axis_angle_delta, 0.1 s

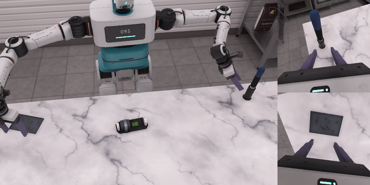R 456 -590 812, 0 0 -100, 36 93 0, 90. L 379 582 881, 19 61 -77, 97 -26 3, 62. Base. Camera 1164 -101 1821, -65 11 -76, 16 99 0

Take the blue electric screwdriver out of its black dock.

left position: -0.4 2.4 0.1; rotation: 1.00 -0.01 -0.05 5.0
base: 0.0 0.0 0.0
